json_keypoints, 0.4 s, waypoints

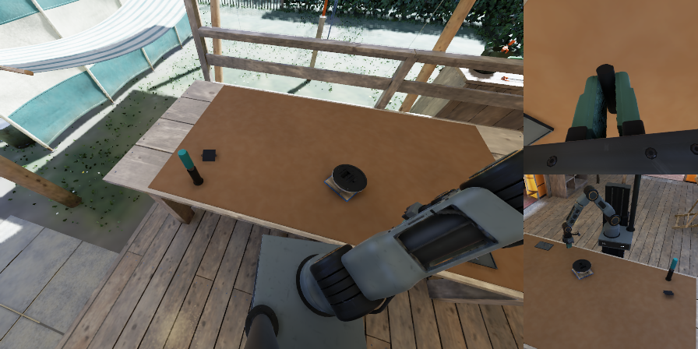R 294 -340 78, 0 0 -100, 61 79 0, 13. Base. Head 8 56. Camera 10 176 736, 55 8 -83, 14 -99 0
{"arm": {"points": [294.3, -340.4, 198.5, 284.1, -352.9, 78.4, 304.3, -326.9, 78.5]}, "base": [0.0, 0.0, 0.000], "head": [0.137, 0.977]}

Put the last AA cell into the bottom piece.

{"arm": {"points": [334.7, -303.5, 236.5, 334.8, -313.4, 116.5, 334.6, -293.4, 116.5]}}
